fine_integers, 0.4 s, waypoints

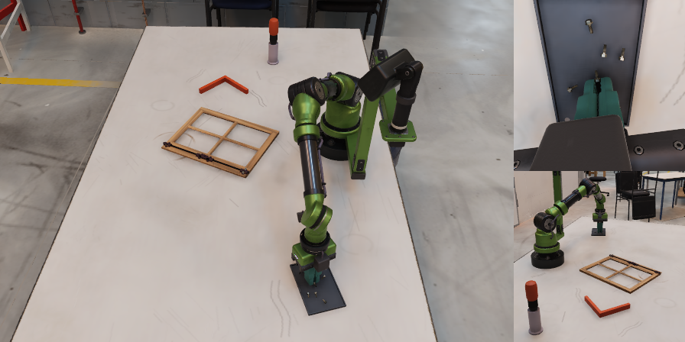R 112 536 17, -2 5 -100, 88 47 0, 6. Camera 219 1229 1043, 3 -72 -69, -100 -4 -1
11188,53610,1736,-15971,-26512,-478,609

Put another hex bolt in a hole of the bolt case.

11220,53607,3230,-16252,-26406,-354,8
